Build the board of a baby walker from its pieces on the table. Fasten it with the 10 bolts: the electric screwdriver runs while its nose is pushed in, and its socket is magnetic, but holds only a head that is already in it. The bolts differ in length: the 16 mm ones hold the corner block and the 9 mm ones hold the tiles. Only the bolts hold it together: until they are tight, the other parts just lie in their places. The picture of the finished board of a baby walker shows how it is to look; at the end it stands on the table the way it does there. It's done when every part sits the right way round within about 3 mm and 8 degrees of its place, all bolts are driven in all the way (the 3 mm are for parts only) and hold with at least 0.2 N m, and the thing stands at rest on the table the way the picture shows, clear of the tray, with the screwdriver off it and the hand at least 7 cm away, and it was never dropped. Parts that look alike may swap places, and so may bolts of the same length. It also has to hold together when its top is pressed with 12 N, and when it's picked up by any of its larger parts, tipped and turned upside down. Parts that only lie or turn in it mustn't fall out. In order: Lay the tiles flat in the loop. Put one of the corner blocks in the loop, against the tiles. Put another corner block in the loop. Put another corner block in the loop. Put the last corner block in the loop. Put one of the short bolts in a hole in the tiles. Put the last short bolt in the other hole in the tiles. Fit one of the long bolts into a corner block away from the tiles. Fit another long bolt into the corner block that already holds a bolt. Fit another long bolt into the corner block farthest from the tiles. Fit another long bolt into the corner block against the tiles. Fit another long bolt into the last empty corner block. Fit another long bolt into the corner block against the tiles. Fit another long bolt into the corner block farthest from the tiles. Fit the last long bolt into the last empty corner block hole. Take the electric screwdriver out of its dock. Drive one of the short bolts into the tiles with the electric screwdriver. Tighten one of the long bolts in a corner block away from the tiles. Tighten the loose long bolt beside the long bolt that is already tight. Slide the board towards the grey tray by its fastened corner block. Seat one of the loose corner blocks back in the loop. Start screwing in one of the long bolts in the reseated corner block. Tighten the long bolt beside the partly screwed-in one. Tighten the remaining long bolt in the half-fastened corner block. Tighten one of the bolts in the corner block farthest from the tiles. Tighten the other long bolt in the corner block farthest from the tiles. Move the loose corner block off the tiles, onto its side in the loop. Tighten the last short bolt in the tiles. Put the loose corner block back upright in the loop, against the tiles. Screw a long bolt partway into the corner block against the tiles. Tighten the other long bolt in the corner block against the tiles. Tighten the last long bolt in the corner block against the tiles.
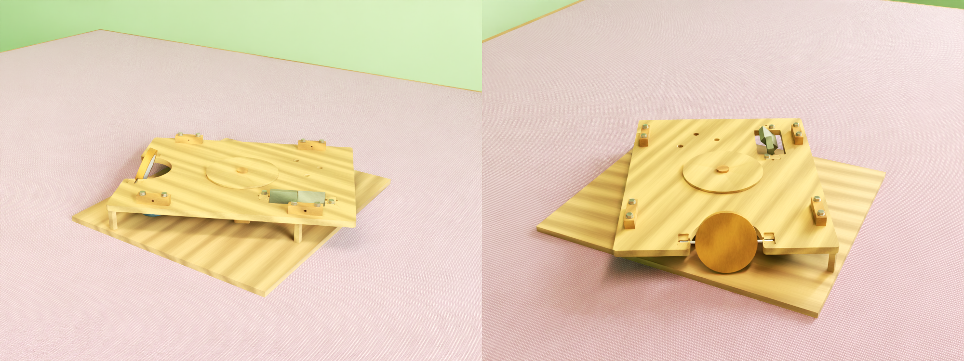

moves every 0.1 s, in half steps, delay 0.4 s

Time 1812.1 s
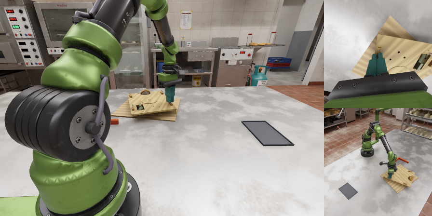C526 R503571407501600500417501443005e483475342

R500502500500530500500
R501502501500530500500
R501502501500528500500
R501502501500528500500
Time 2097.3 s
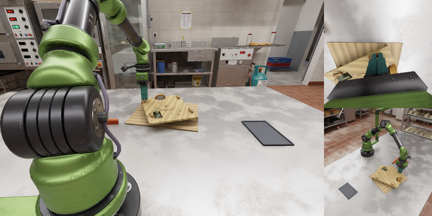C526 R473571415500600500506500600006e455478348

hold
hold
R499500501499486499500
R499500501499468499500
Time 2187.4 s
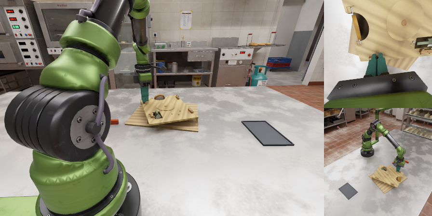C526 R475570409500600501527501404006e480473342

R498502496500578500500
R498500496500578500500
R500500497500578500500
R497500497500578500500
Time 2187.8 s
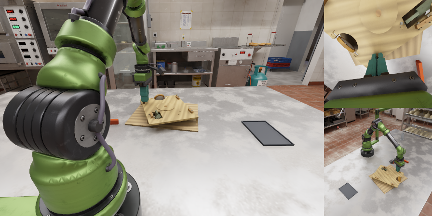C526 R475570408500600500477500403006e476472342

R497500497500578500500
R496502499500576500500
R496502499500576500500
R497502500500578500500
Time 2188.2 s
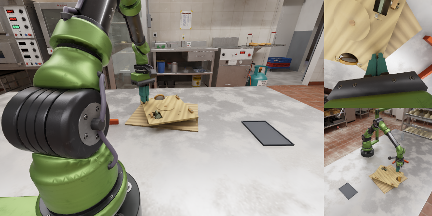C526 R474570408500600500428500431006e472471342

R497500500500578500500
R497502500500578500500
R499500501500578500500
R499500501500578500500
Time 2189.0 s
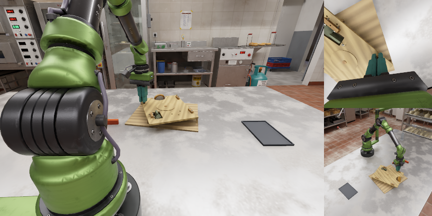C526 R473570407500600500410500544006e463471342

R500500503500578500500
R502502504500578500500
R502502504500570500500
R502502504500556500500
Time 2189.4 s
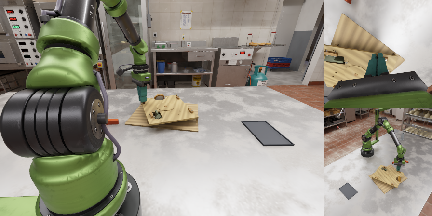C526 R472570408500600500448500585006e459472343

R502502504501536499505
R502502504501516499500
hold
hold
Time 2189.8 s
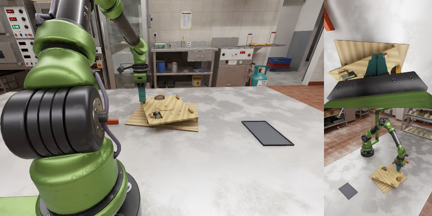C526 R472570409500600500501500600006e455473344

hold
R500500500
R500498500500492500500
R500498497500478500500
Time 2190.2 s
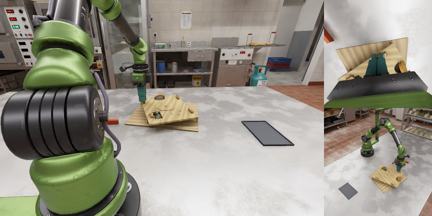C526 R472570409500600500518500598006e453474344

R500500497500458500500
R500500497500438500500
R500500497499426499500
R500500497499424499500
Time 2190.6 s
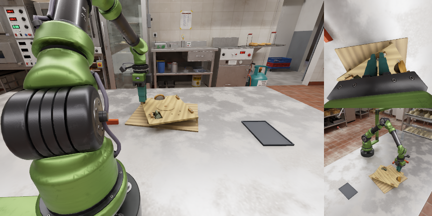C526 R472570409500600500516500599011e453474344

R503500497500424500500
R503500494500422500500
R503500494500422500500
R503500497500422500500
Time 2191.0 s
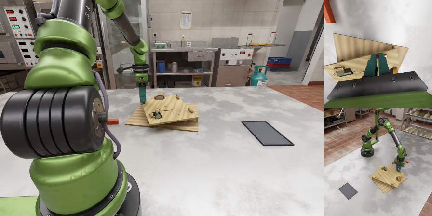C526 R472570408501600500475500597011e456473343

R504500498500422500500
R501498499500424500500
R501498499499424499500
R503500500499422499500
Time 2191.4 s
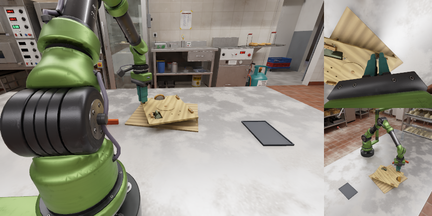C526 R472570408501600501426500568011e461471342

R503500500500422500500
R506500500500422500500
R506500500500422500500
R504500501499424499500
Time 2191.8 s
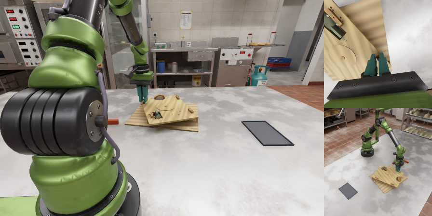C526 R473570407501600501402500517011e465471342

R503498503499424499500
R503498503500422500500
R503500503500422500500
R503502503500422500500
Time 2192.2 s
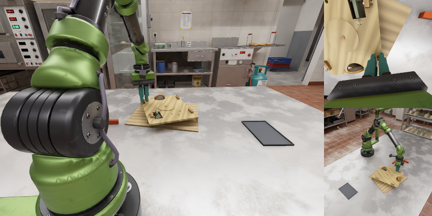C526 R474570407500600501408501461011e470471341

R502502504500422500500
R502500504500424500500
R502500504499424499500
R502500504499422499500
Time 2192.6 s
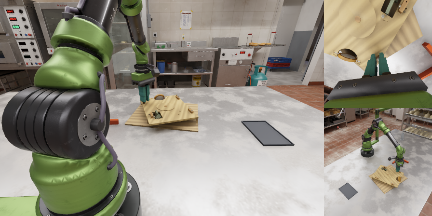C526 R474570408500600500444501417011e474471341

R499500504500422500500
R497500503500422500500
R497500503500430500500
R499500504500446500500
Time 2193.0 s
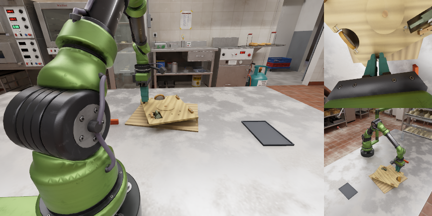C526 R475570409500600500498500400011e478473342

R499500504500464500500
R499500501500482500500
R500500500
hold
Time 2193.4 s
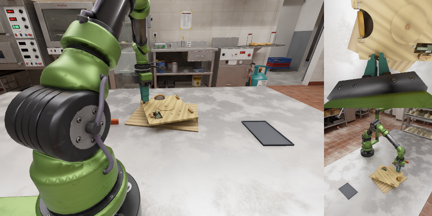C526 R474570409500600500551500414011e481474342

hold
hold
hold
hold
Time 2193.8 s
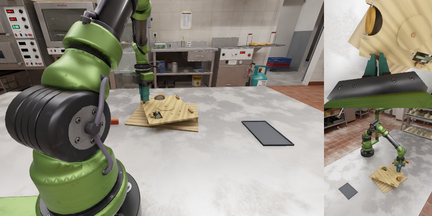C526 R474570410500600500565500424011e482474342

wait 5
R500500500500500500497
hold
hold
hold
R500500500500500500497
hold
R500500500500510500500
R501500499500524500508
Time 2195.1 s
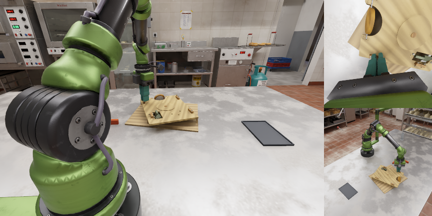C526 R474570410500600500565500424007e482474342

R501500499500542500500
R500500497500562500500
R500502497500574500500
R498502496500578500500
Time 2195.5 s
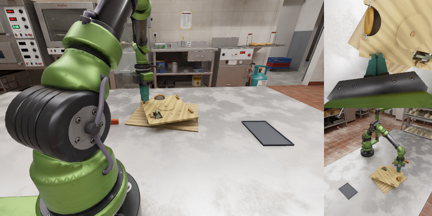C526 R474570410500600500561500420006e482474342

R498502496500578500500
R498502496501578501500
R498502496501576501500
R498500496500576500500
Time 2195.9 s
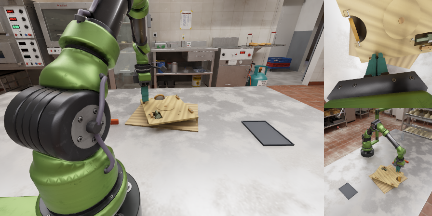C526 R475570409501600500519500402006e479473342

R497500497500578500500
R497500497500578500500
R497500497500578500500
R497500497501578501500
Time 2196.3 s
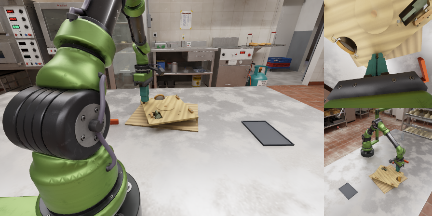C526 R475570408500600501463501407006e476472342

R496500499501578501500
R497500500499578501500
R497502500499578501500
R497502500500576500500
